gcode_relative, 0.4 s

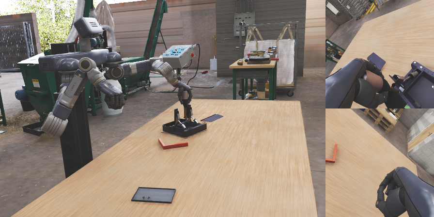R 383 -320 256, -1 1 -100, 100 0 -1, 0, tips 16 44 106, 19 50 107, 6 43 71, -10 41 63, -21 39 58. L 524 261 168, 0 0 -100, -64 -77 0, 28, tips 15 -26 124, 23 -69 125, 6 -69 124, -10 -43 56, -22 -42 51. Base. Camera 1099 -1510 580, -37 90 -23, 93 36 -6

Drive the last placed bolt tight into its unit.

T2 G91 G1 X-0.3 Y-0.2 Z-2.2 A0.0 B0.0 C0.0 S12.5
